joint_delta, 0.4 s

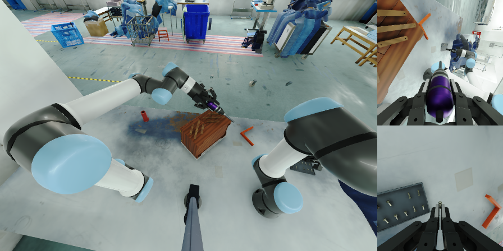R joints -72 -9 135 110 78 -57, 323 -625 96, 11 34 -94, 27 90 35, 2. L joints 18 -4 107 115 35 25, 411 -47 390, -14 -82 -56, 8 -57 82, 36. Camera -87 11 856, 60 9 -80, 15 -99 0

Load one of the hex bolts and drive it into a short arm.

R514479480340443587499 L499499500500498500490
